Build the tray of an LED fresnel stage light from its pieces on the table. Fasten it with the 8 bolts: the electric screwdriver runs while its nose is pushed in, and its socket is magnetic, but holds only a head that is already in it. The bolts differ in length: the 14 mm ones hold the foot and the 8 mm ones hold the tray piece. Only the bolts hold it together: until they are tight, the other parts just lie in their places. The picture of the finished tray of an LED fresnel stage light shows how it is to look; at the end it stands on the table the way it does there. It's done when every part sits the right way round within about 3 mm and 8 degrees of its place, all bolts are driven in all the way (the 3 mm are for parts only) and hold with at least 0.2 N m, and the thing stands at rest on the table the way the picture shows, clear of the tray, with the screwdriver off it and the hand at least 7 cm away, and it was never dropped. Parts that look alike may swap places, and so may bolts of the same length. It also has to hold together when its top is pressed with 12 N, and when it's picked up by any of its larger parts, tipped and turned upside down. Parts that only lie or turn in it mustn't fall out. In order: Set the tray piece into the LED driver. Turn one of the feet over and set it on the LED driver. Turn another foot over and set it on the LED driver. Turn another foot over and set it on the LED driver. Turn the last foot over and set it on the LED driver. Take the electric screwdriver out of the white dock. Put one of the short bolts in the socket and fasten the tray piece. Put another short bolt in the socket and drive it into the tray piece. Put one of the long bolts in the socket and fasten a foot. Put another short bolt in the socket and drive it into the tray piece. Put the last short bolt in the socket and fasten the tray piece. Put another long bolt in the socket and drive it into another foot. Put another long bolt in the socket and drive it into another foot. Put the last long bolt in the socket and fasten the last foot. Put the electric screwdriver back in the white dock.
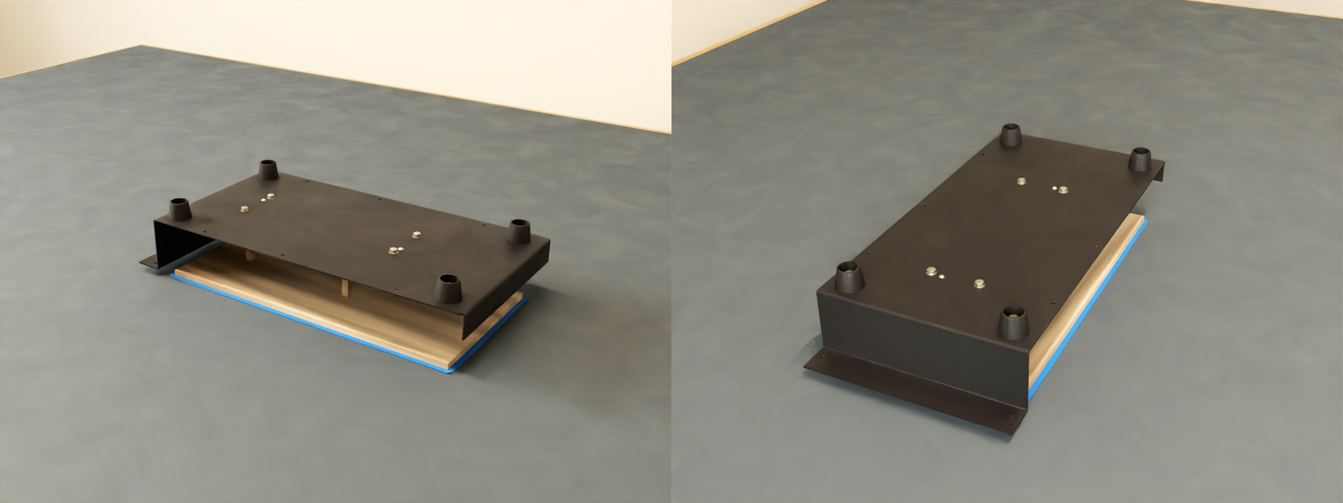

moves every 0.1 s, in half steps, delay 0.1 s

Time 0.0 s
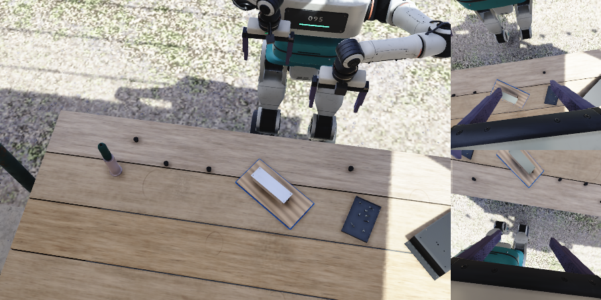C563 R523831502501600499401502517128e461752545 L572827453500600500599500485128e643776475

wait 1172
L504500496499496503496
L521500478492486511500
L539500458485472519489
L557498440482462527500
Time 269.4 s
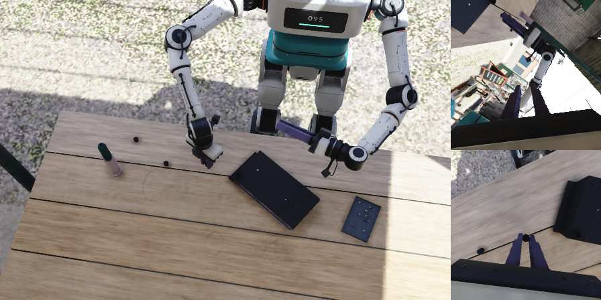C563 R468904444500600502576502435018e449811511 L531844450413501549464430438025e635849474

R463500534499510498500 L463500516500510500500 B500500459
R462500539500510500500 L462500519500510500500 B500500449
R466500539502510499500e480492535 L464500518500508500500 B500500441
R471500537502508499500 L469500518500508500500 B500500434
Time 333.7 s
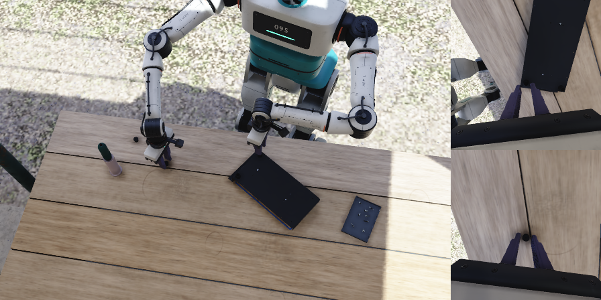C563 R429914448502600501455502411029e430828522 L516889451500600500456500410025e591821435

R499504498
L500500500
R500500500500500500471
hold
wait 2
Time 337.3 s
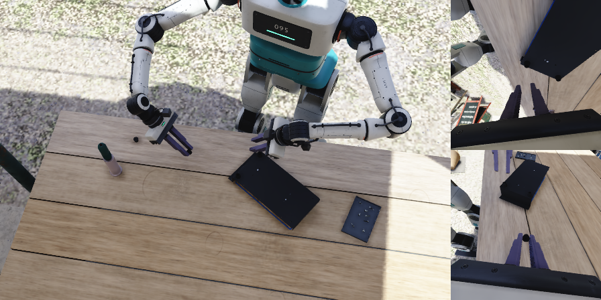C563 R459891450565569469456501410018e420836548 L509883452442576529482524404025e624835443

R598448513473500442500 L485480501544482538500
R599448515471500443500 L485478501544486538500
R592452514474500448500 L485478501544488538500
R585458513478500451500 L486478503546490537500
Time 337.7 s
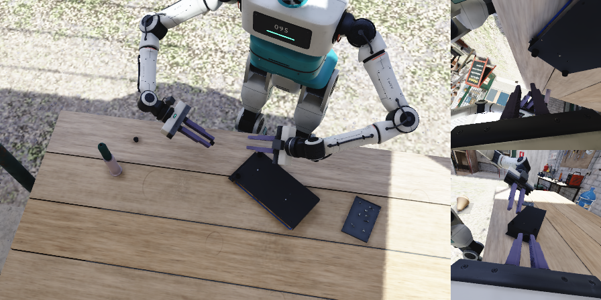C563 R479879454586530458456501410018e423847557 L506878452420544540483548414029e631847451

R568464511481500458500 L487478505549492536500
R550472506485500470500e538556510 L488478504550494537500
R530484503491500482500 L480478505537496529500e470560538
L466482508516498514503
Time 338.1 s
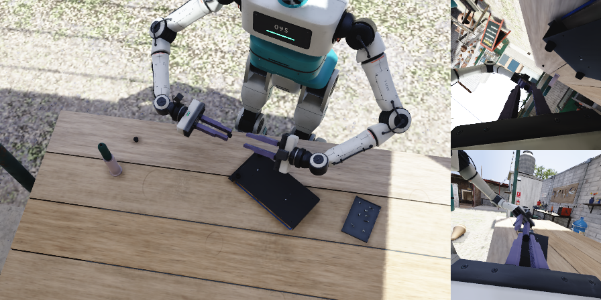C563 R491872455590502456456501410018e429856560 L504874452411510545473568432029e629858458

R503500501 L469488509504500504500
L483496506
L495500503
L496500502500500500494
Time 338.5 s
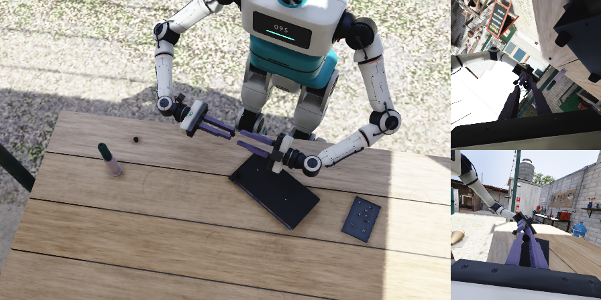C563 R493871456590499456456501410018e431858560 L498871453410500545469571437032e623863460

L496500502
L496502502
L499502503500500500504
hold
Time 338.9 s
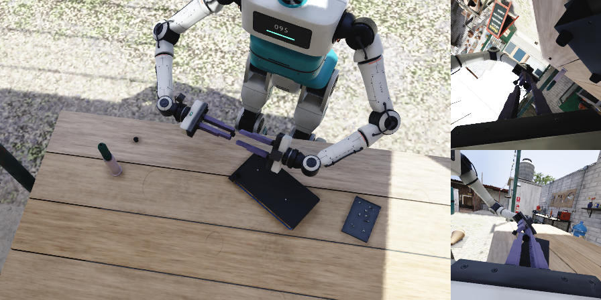C563 R493871456590499456456501410018e431858560 L498871453410500545469571437026e623863460

hold
hold
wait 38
L496500502
L495500503
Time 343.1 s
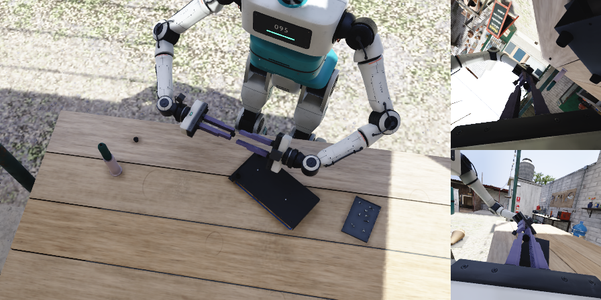C563 R493871456590499456456501410018e431858560 L498871454410500545469571437026e623863460

L492498502
L492498502
L492500502
L492500502
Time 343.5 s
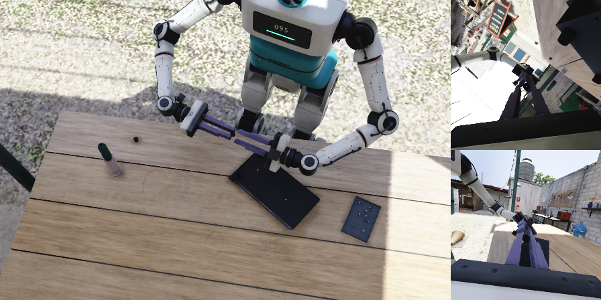C563 R493871456590499456456501410018e431858560 L496871454410500545469571437026e622863460

L492498502
L493496504
L493498504
L493500504
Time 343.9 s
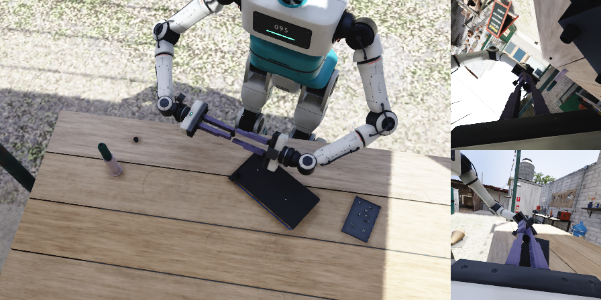C563 R493871456590499456456501410018e431858560 L494871455410500545469571437026e621864460

hold
L498498501
L498498501500500500474
hold
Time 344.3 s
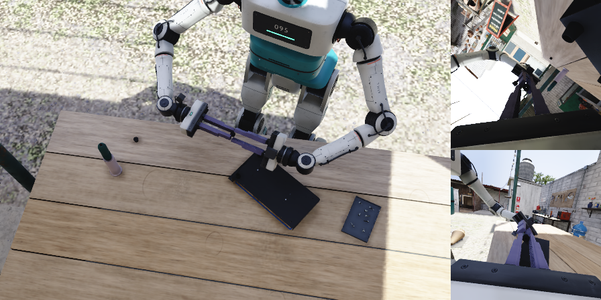C563 R493871456590499456456501410018e431858560 L493871455410500545469571437026e620864460

hold
hold
hold
hold
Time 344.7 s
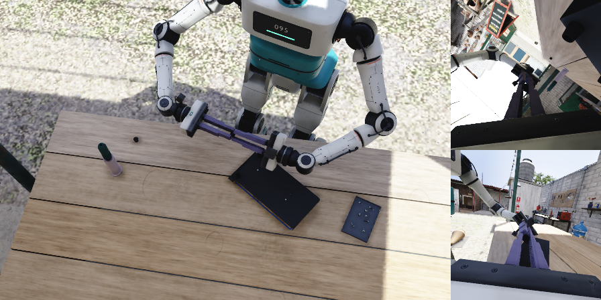C563 R493871456590499456456501410018e431858560 L493871455410500544469571437015e620864460

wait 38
R498500501500500500515
R498500501500500500508
hold
hold
hold
R502500499
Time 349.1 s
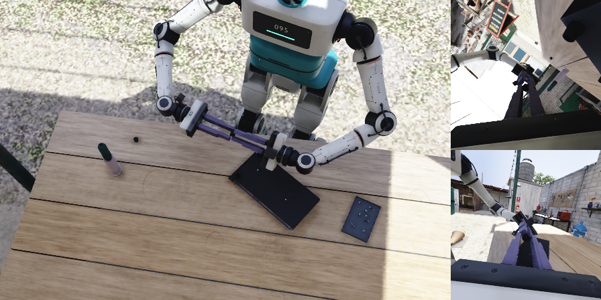C563 R493871456590499456456501410026e431858560 L493871455410500545469571437015e620864460

R500500500 L502500499
R491500504 L505502497
R480500510e504506509 L509502496
R468500516 L514500493
R456502520501500502500e505508518 L517500489499500498500
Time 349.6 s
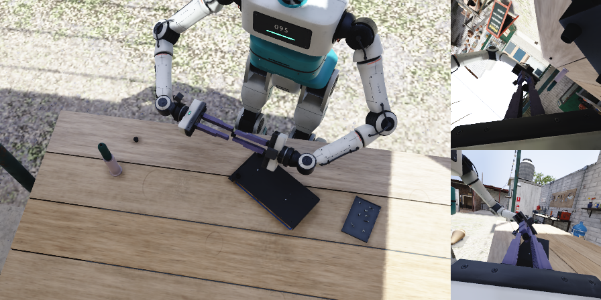C563 R491871457590499456456501410026e431859561 L494871455410500545469571437015e621864460

R436506523505500511500 L524502481500500491500
R421516526511498521505 L530504467500500482500
R410524521516498537500 L540510446500500464500
R405536516523500546503 L551518427501498448500
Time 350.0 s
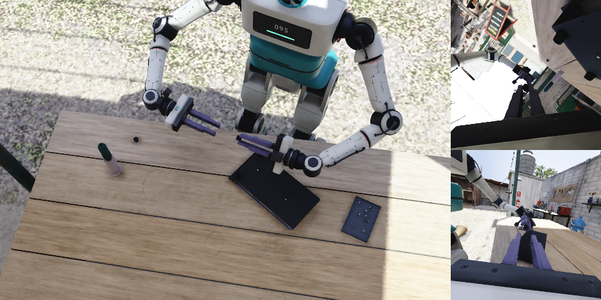C563 R475874462589512457457501410028e426853565 L501872449411509544477574437015e626856455

R395538515526500552500 L554520417499494440500
R389538515527500554500 L553520418498490438500e507412452
R386538517528500555500 L551520418496488439500
R385538520528500555500 L553520418495486442500
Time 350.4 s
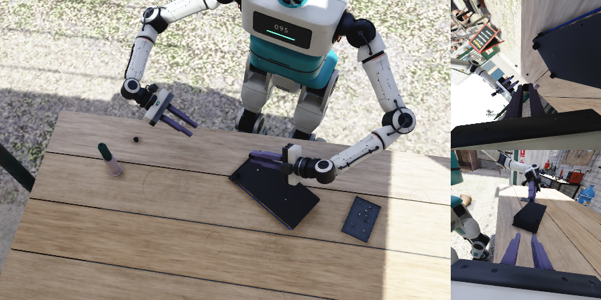C563 R452882465577553463456501410029e420841563 L512876431421547539514576437015e628838445

R386536522528500555500 L551520418495484442500
R385534520528500555503e489460470 L548518418494480443500
R386530517528500555500 L548520418491478442500
R386528517528500555504 L549522419487478444500
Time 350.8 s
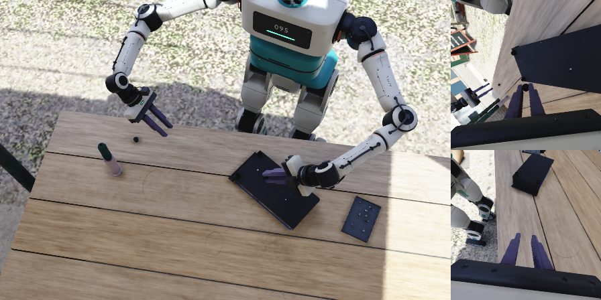C563 R427890470548585478455502411029e417832556 L523880413444578528552559439015e620827439

R392528516528500555500 L549522419486478445500
R401532516526498552500 L550522421485476447500e437458482
R420544514521498541500 L546524427483474448500
R443554511513500529500 L543530434481476454500
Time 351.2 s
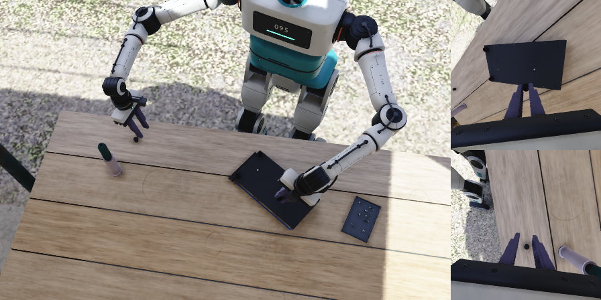C563 R404897474512599496455502411033e418829548 L534885395477596512581526447015e607818435

R470560506505500515500 L534542447484482463500
R489552501 L525550461488488477500
R497530499501498502500 L513552478494494487500
L504546491
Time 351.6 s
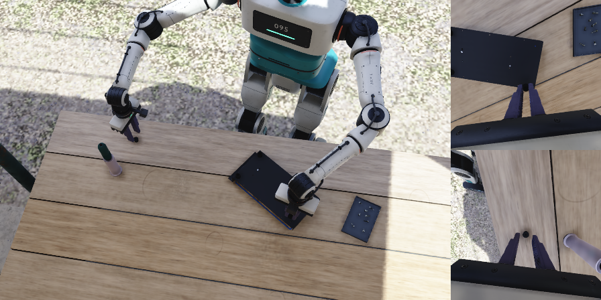C563 R398908475502600501454502411033e420833546 L541894385500600501590501457015e597819435

L502528499
hold
hold
hold
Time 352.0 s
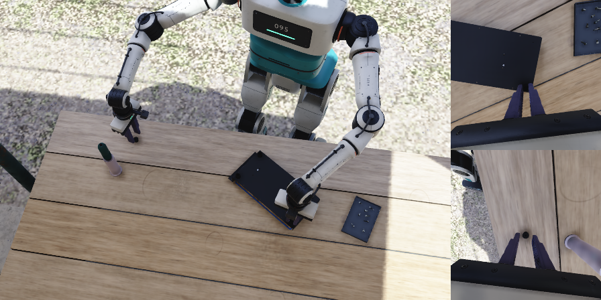C563 R398909475502600501455501411033e420832546 L541899384500600500590500457015e596821435

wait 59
L498502501
L496506500
L497508499
L497506499
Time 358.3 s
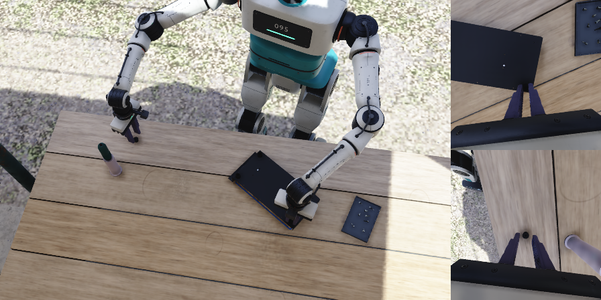C563 R398909475502600501455501411033e420833546 L540899384500600501590500457015e596821435

hold
L500504500
hold
hold
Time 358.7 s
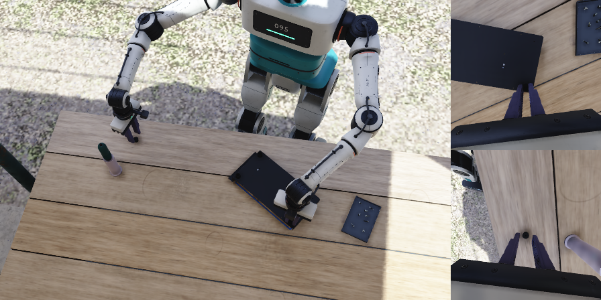C563 R398909475502600501455501411033e420832546 L540900384500600500590500457015e595822435

hold
hold
hold
hold
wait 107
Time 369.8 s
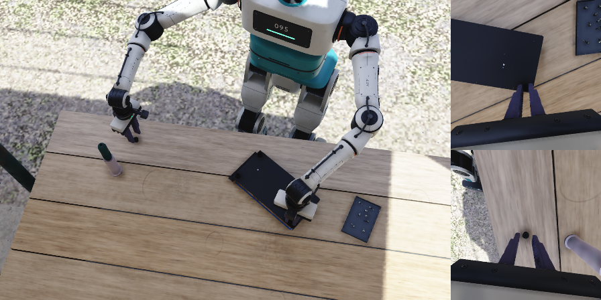C563 R398909475502600501455501411033e420833546 L540900384500600500590500457015e595822435

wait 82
L500504500500500500515
L500504500500500500510
hold
hold
hold
hold
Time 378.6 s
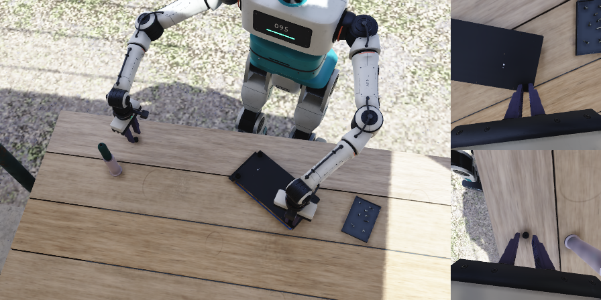C563 R398909475502600501455501411033e420833546 L540900384500600500590500457015e595822435

hold
hold
hold
hold
R500502500500500500497 L501494502
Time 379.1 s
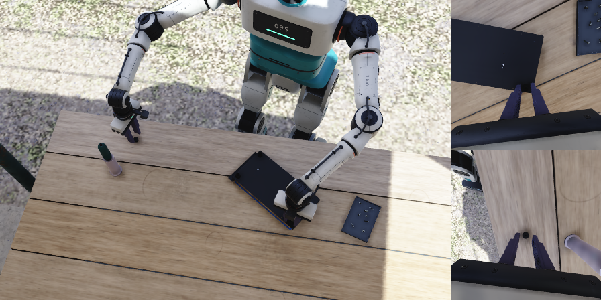C563 R398909475502600501455501411033e420833546 L540901384500600500590500457025e595822435

R500514500500500500507 L501472502
R501524502500500500505 L502450499
R501526502 L500448500
R500522500 L498458501
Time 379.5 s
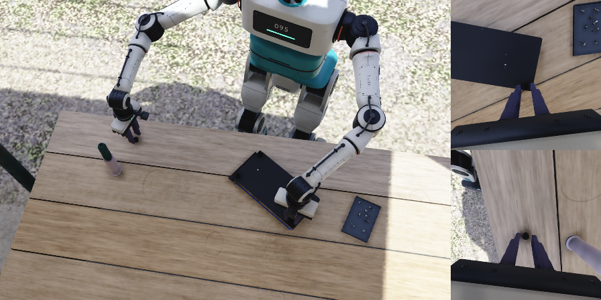C563 R398912475502600501455502411030e420834546 L540893384500600500590500457025e597818435

L498478501
hold
R500500500
R500500500500500500472
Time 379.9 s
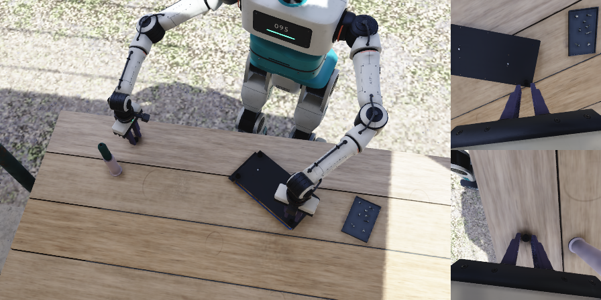C563 R398914475502600501455501411028e421835545 L540889384500600500590500457025e597817434

hold
hold
hold
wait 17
R500496500499502498500 L497500504501500502500
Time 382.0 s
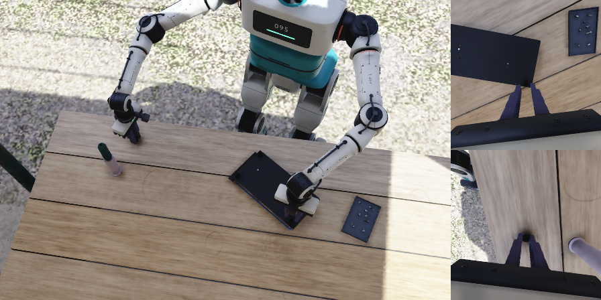C563 R398914475502600501455501411018e421835545 L540889384500600500590500457025e597817434

R504474500495506489500 L487496522507500514500
R513448498489512479500 L471494546514500529500
R543438492485518465500 L460488567521500541500
R577442484484522454500 L450482583525500550500e575526511
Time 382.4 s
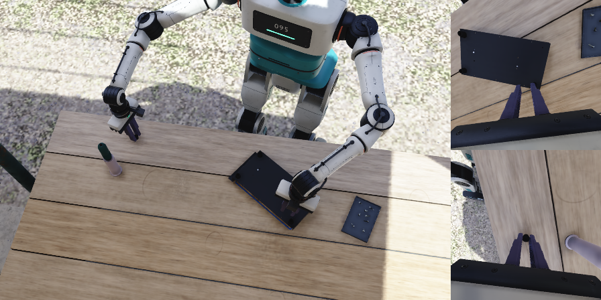C563 R400906474513599494449502414018e420833548 L536888391486599507589516457025e602819435

R598454477485522452500 L447478590527500554500
R608466475487522453500 L447478590528500555500
R613472475488520454500 L448478589529500557500
R612472477490520454500e503518528 L449478586529500557500
